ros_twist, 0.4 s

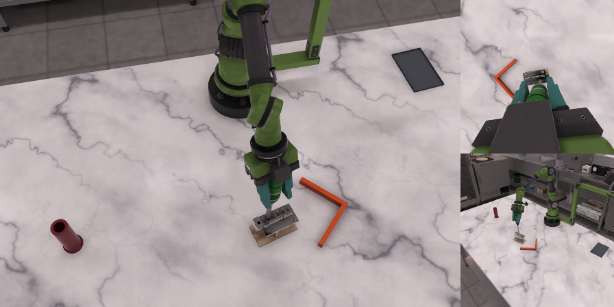R 424 -12 207, 33 9 -94, 25 -97 -1, 39. Camera 816 -187 1096, -49 10 -86, 20 98 0

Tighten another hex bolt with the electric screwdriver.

twist: {linear: {x: 0.000, y: 0.000, z: -0.014}, angular: {x: 0.00, y: 0.00, z: 0.00}}
gripper: {position: 0.001}
